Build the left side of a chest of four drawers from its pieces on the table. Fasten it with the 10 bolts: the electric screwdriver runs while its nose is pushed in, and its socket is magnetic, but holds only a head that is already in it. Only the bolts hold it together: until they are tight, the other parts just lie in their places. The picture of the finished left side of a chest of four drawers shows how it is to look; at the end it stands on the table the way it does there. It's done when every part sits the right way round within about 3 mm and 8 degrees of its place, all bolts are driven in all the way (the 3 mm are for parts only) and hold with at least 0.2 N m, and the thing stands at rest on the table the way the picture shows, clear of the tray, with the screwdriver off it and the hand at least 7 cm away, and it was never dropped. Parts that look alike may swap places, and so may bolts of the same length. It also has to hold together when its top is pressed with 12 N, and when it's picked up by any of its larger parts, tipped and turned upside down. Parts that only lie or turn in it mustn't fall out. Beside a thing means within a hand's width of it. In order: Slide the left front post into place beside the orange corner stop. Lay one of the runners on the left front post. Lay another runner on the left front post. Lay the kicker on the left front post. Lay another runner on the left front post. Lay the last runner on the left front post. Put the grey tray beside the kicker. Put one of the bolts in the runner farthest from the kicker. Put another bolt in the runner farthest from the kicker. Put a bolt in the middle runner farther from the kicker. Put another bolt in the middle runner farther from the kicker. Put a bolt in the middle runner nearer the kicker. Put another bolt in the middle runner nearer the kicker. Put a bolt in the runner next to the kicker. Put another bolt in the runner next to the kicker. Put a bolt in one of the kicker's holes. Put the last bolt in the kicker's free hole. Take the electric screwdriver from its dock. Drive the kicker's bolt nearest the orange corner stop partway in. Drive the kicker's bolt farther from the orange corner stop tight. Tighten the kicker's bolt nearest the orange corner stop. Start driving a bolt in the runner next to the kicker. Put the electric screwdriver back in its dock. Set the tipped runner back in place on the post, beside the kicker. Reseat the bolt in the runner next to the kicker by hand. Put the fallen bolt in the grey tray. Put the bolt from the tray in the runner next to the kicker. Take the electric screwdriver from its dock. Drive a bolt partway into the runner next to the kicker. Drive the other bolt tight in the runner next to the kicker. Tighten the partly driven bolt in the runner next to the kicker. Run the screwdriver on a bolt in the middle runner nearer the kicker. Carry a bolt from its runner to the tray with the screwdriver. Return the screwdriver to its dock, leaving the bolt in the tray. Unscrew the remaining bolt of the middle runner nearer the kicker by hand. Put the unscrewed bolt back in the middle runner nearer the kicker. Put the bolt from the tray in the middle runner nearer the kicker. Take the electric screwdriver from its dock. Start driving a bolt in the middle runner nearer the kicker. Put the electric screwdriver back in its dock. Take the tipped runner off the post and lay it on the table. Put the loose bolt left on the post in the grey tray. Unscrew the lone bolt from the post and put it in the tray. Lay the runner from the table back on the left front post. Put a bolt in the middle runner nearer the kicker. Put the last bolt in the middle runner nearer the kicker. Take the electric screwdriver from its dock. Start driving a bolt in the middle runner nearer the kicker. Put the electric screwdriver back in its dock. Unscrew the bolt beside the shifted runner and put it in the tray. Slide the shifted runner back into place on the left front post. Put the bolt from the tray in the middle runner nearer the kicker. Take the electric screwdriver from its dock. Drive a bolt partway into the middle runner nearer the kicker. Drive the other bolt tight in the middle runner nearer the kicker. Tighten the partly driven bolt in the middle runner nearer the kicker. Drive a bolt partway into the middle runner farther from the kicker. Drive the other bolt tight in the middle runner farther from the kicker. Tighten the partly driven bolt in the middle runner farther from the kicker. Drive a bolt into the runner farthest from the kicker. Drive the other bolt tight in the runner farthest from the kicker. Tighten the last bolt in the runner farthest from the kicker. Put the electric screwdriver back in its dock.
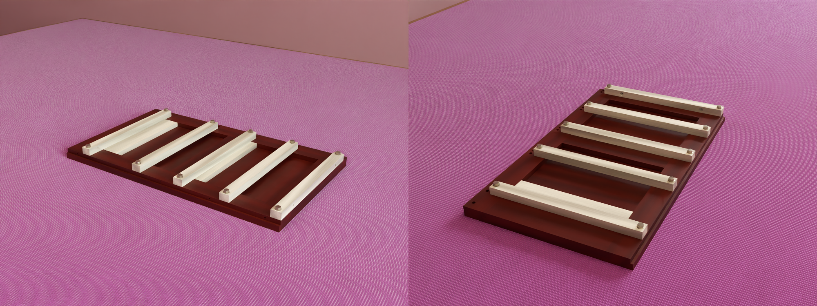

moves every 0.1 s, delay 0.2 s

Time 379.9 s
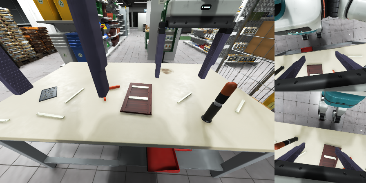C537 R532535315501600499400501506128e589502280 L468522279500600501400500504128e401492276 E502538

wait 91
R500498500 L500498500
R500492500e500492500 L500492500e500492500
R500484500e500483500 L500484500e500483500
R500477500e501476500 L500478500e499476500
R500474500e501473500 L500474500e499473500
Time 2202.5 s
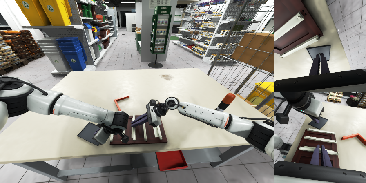C537 R493624330424565497496500600008e602571286 L445626318439576523466501406006e419537296 E496538

L500503500
L500503500
hold
hold
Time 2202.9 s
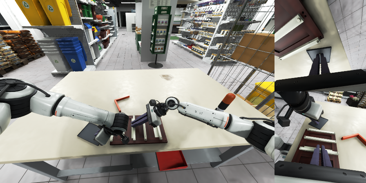C537 R493624330424565497496500600008e602571286 L445628318439576523466501406006e419539296 E496538

hold
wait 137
L500501501500500499515
L500501501500500499507
hold
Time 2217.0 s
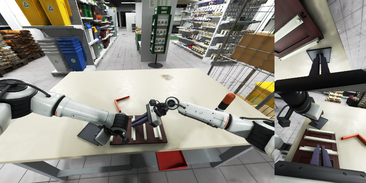C537 R493624330424565497496500600008e602571286 L445628318439576523466501406006e419539296 E496538

hold
hold
hold
L499499500
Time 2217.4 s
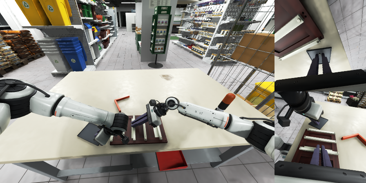C537 R493624330424565497496500600008e602571286 L445628318439576523466501406012e419539296 E496538

L499491500
L500482501
L503482500500500501503
L504489498
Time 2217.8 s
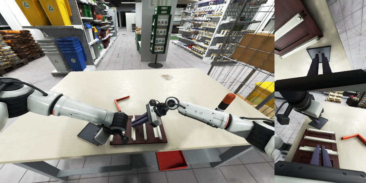C537 R493624330424565496496500600008e602571286 L445625318439576523466501406013e418538296 E496538

L503501499
L501510500500500500495
L500509500
L501504501
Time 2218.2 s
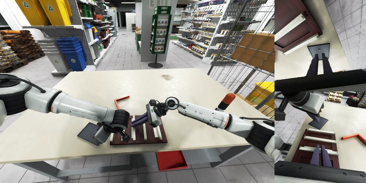C537 R493624330424565497496500600008e602571286 L446623318439575523466501406016e419535296 E496538

L501501501500500500505
hold
hold
hold
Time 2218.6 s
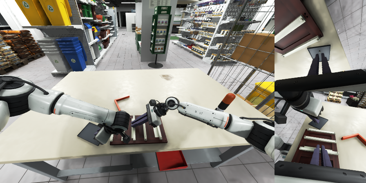C537 R493624330424565497496500600008e602571286 L447624318439575523466501406011e420537296 E496538

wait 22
L500502501
L499505501499497500500
L499508501499494500500
L500508500
L500507500
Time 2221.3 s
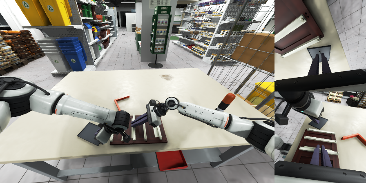C537 R493624330424565497496500600008e602571286 L446625318438576521469501405011e420537296 E496538

L499505500
L500504500
L500503500
L500503500
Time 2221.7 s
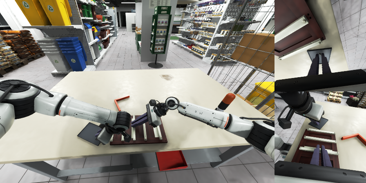C537 R493624330424565497496500600008e602571286 L446628318438576520471501404011e421539297 E496538

L500503500500500499489
hold
hold
hold
hold
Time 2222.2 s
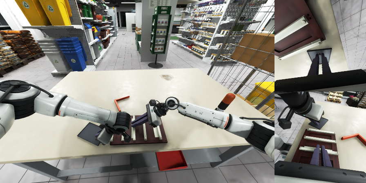C537 R493624330424565497496500600008e602571286 L446628318438576520471501404011e421540297 E496538

hold
hold
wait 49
L500497500
L501488500
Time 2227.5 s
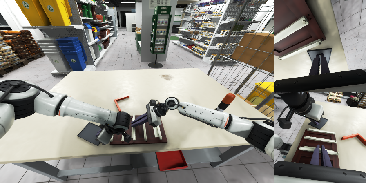C537 R493624330424565497496500600008e602571286 L446628318438576520471501404006e421540297 E496538

L504482500500499497500
L509483499500498494500
L516490498500498490500
L523496497500497485500
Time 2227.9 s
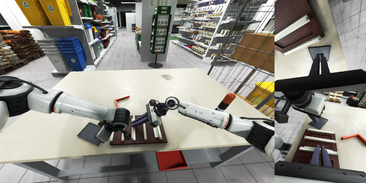C537 R493624330424565497496500600008e602571286 L448623318440578519472502404006e419537296 E496538

L527499496499496482500
L528500497499496482500
L529500497499496482500
L529500496498495482500
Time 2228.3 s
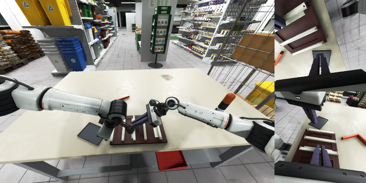C537 R493624330424565497496500600008e602571286 L458620316458589517478508403006e414535294 E496538

L529499497498495482500
L529499497498496482500
L529498496497496482500
L529497496497495482500
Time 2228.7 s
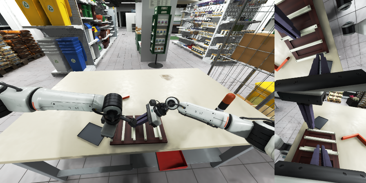C537 R493624330424565497496500600008e602571286 L470619315483598512487510401006e408537292 E496538

L529498496497495482500e488508493
Re499501500 L529498496496495482500
L528498496496495482500e489512493
L529497496495496482500
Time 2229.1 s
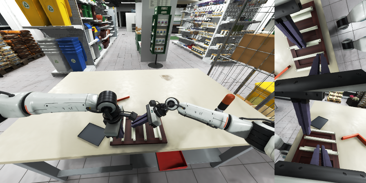C538 R493627329424565496495501600008e603573285 L483620312509599507497508400006e404544288 E496538

L526497497496496484500
L521502497496497488500
L513506498498498492500
L505510499499499496500
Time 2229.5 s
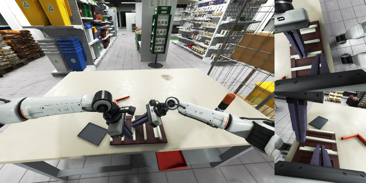C537 R493624330424565497496500600008e602571286 L494616311532595502504501400006e399546287 E496538

L501510499
L500506500
L501503501
L501503501
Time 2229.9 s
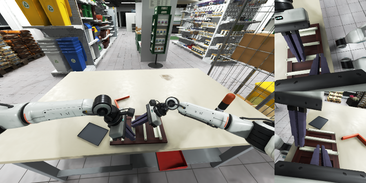C537 R493624330424565496496500600008e602571286 L496619311537593501506499400006e399550286 E496538

L500502500
hold
hold
hold
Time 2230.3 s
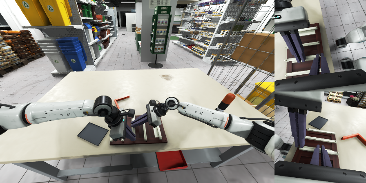C537 R493624330424565496496500600008e602571286 L496620311537593501505499400006e399551286 E496538

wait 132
L500501501
L500501502
L500502502
L500502502
L500503501
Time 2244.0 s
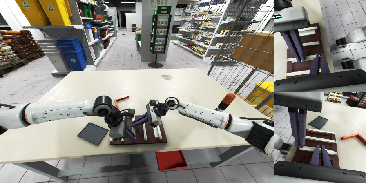C537 R493624330424565497496500600008e602571286 L496620311537593501505499400006e399551286 E496538

L500503501
L500503501
hold
L499503501
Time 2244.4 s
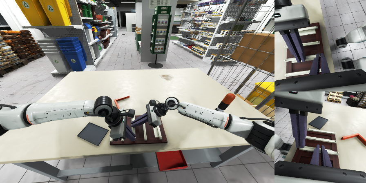C537 R493624330424565497496500600008e602571286 L496621311537593501505499400006e399551286 E496538

L499502502
L499502502
L499501501
hold
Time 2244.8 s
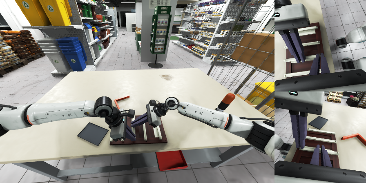C537 R493624330424565497496500600008e602571286 L496622311537593501505499400006e399552286 E496538

L500501501500500499500
L500501502500500497500
L499502501501499493500
L499502501501499490500
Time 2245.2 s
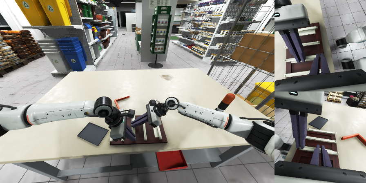C537 R493624330424565497496500600008e602571286 L496622311538592501505499400006e399552286 E496538

L499502501501500488500
L499502501500500487500
L499502501500500487500
L500501501501500488500
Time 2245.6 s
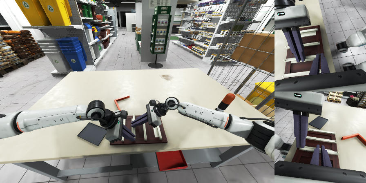C537 R493624330424565497496500600008e602571286 L495622311551586502505499400006e392556280 E496538

L499502501501500491500
L499502502501500494500
hold
hold
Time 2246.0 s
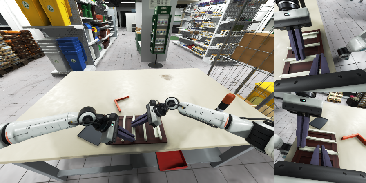C537 R493624330424565497496500600008e602571286 L495623311565576502505499400006e386561272 E496538

hold
hold
hold
hold
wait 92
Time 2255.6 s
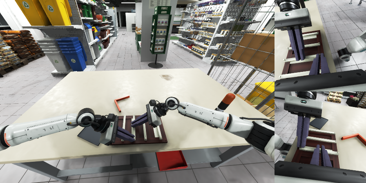C537 R493624330424565497496500600008e602571286 L495623311567574502505499400006e386562271 E496538

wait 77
E497500
E482500
E462500
E450500
E458500
hold
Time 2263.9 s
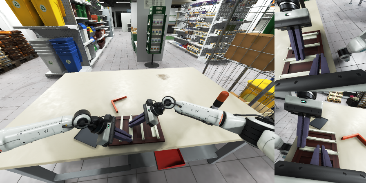C537 R489624330424565494492500600008e600571290 L491623311567574505509499400006e384562267 E492538

hold
hold
hold
hold
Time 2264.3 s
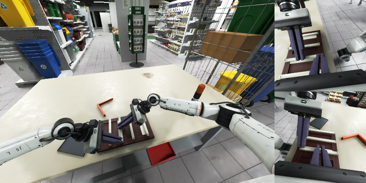C538 R473623325426565482477500597008e588570303 L478622307565574515524499403006e379560247 E484538

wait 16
L499501501
L500501501500499500515
L500502501500499500505
hold
hold
R502507499 L500500500
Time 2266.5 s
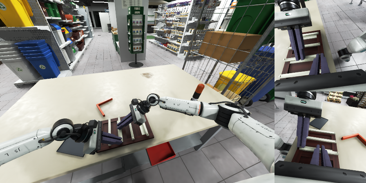C538 R472623325426565482476500597008e588570303 L478622307565574516525499403006e378560246 E484538

R503500500 L498495499
R504490500500500498540 L495488499
R510476503500501499540 L489480497
R519466505500502500540 L482474495
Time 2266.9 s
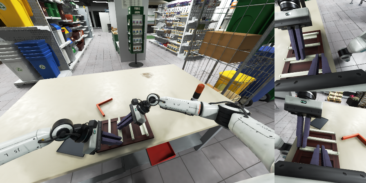C538 R473623325427566481476501597008e588569303 L477621307565574516525499403011e378560246 E484538

R529464507500503500540 L478474494
R535466508500504500539 L477476494
R538467509500504500500 L481482495
R539467509500504500500 L487488497
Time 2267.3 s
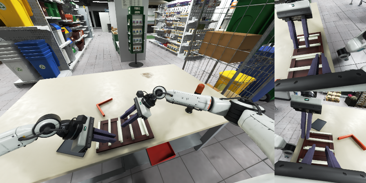C538 R481610327427566484480501598048e596563302 L470611305565574516525499403011e374555240 E484538

R540467510500504501500 L494494498
R540467510499504501500 L498498499
R540467509499504500500
R539467509500504500500
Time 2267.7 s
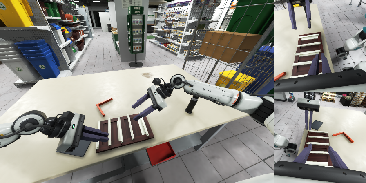C538 R498595330425566490487500599070e610555295 L464605304565574516525499403011e371552235 E484538

R539467510500504500500
R539467510500504500500
R539467510500504500500
R539468510499504500500
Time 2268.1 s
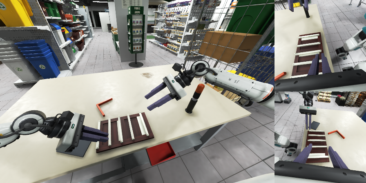C538 R516581334425565495493500600070e619547286 L464605304565574516525499403011e371552235 E484538

R540469510499504501500
R540471510500504501500
R542478511500504500500
R545486512500505500500
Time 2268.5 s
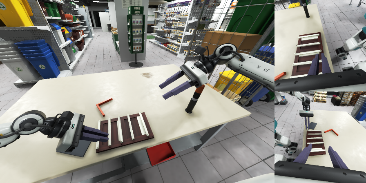C538 R533566338424565499500501600070e625542279 L464605304565574516525499403011e371552235 E484538

R548494512500506500500
R550499512500506500500
R550501513500505500500
R550501513500505500500
